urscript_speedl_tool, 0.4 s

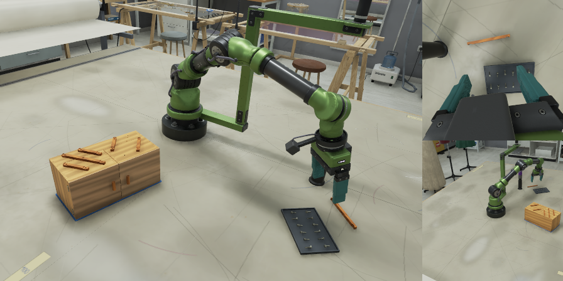R 323 479 629, 22 97 5, 21 0 -98, 88. Camera 1348, 3 51 86, 100 -6 0

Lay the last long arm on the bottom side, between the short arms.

speedl(in_tool([0.038, 0.004, 0.040, 0.18, -0.21, -1.03]), a=5)
rq_move(44)
